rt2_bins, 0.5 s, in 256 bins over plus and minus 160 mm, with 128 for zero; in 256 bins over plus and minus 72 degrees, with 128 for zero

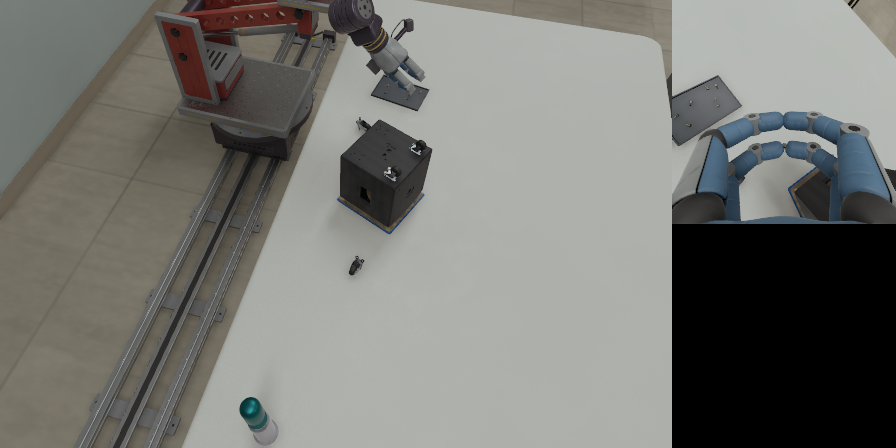R 714 -516 172, 61 18 -77, 63 -70 33, 0, tips 19 -7 130, 18 6 129, -18 9 131, -18 -9 131. Base. Camera 806 -1482 1001, -16 52 -84, 96 29 0

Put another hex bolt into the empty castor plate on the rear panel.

0 143 71 146 144 111 92 255 128 128 128 128 128 128 128 128 128 128 128 128 128 128 128
